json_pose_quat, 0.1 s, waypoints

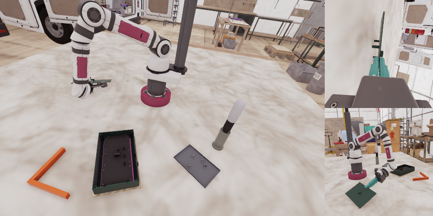R 66 -353 818, -82 -43 -37, -32 -18 93, 2. Camera 697 155 1258, -78 -12 -62, -23 97 10
{"arm": {"position": [0.066, -0.353, 0.818], "rotation": [0.479, 0.711, -0.424, -0.292], "gripper": 0.002}}

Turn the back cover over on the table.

{"arm": {"position": [0.066, -0.355, 0.814], "rotation": [0.478, 0.712, -0.423, -0.292], "gripper": 0.000}}
